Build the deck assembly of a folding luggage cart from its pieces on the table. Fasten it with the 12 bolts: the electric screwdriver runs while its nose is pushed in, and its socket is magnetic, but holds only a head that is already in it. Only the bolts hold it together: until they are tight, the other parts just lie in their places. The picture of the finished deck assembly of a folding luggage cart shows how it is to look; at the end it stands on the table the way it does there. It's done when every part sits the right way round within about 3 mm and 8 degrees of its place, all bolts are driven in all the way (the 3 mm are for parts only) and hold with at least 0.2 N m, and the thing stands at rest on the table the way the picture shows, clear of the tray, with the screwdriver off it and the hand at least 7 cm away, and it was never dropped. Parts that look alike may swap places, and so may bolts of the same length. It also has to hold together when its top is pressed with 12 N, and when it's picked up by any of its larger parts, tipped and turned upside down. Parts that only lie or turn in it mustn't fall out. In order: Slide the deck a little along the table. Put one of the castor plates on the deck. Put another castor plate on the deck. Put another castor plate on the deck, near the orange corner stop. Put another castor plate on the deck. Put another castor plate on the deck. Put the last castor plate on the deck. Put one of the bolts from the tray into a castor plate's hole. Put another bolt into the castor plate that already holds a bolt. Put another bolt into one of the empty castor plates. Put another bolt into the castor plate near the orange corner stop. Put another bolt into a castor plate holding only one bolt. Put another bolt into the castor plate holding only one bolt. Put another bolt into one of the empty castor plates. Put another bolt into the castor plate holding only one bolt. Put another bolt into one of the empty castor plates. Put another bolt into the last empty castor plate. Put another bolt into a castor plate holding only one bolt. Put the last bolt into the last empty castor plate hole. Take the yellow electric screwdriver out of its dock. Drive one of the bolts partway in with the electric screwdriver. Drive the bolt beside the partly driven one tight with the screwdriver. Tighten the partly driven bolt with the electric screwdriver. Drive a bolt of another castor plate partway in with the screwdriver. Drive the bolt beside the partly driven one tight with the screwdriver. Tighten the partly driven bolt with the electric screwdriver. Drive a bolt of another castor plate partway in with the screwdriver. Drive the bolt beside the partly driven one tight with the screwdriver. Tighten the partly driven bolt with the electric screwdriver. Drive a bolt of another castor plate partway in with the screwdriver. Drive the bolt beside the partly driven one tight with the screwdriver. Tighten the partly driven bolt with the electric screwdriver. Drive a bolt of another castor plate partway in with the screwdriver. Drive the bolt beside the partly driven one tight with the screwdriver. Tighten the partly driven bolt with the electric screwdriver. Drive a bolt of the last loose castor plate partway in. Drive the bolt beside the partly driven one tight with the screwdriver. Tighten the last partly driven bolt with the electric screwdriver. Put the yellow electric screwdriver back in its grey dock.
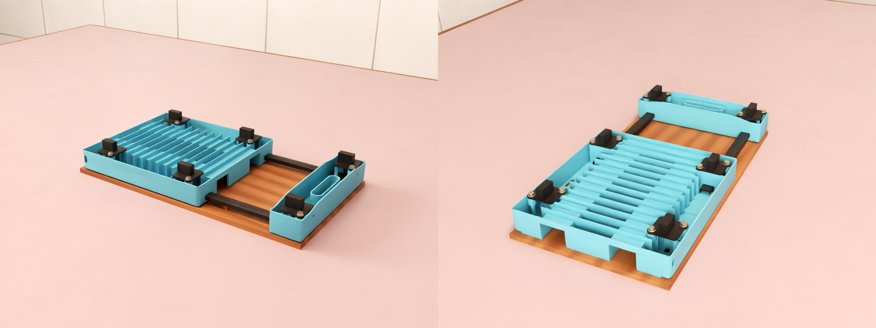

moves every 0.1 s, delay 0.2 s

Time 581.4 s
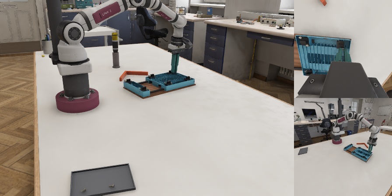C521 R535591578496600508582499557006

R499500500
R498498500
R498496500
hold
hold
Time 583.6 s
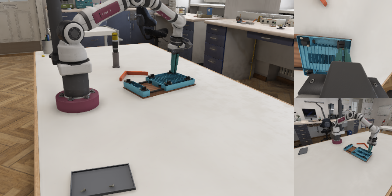C521 R535591578495600508582499557006

hold
R501501500
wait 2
R500502500
hold
R500501500
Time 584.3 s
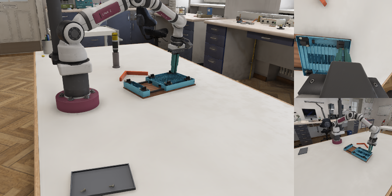C521 R535591579495600508582499557006

hold
hold
hold
hold
hold
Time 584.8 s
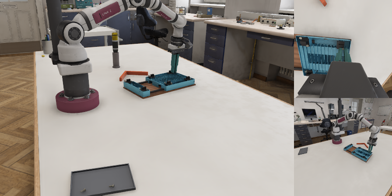C521 R535591579495600508582499557006

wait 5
R500499499
R499497499
R499496500
hold
R500500500
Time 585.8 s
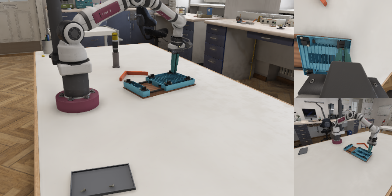C521 R535591578496600508582499557006

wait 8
R500501500
hold
R501501500
R501501500
R500502500
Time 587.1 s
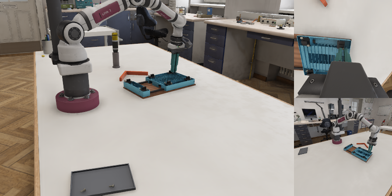C521 R535591578496600508582499557006

hold
R500501500
R501501500
hold
hold
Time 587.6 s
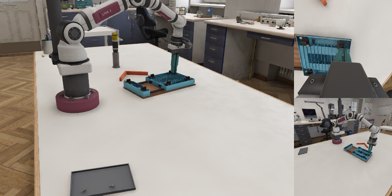C521 R535591578495600508582499557006

hold
hold
hold
hold
hold
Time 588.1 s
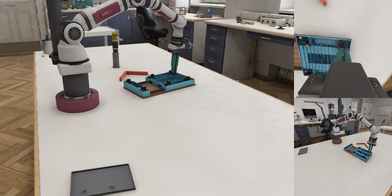C521 R535591578495600508582499557006

hold
hold
hold
hold
hold
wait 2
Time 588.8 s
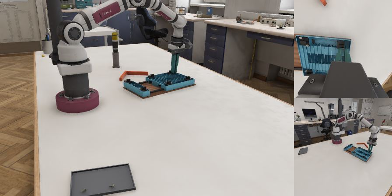C521 R535591578495600508582499557006

hold
R500499500
R499497500
R499496500
R500497500
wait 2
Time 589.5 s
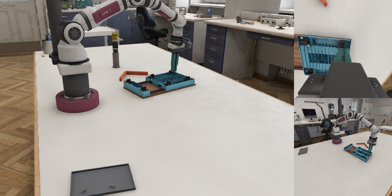C521 R535590578496600508582499557006

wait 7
R500501500
R500502500
hold
R500501500
R500502500
hold
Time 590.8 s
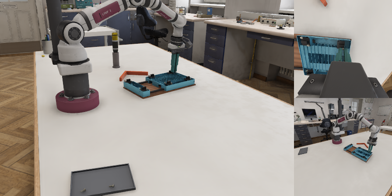C521 R535591578495600508582499557006

R500501500
R499501500
R499502500
hold
R500501500
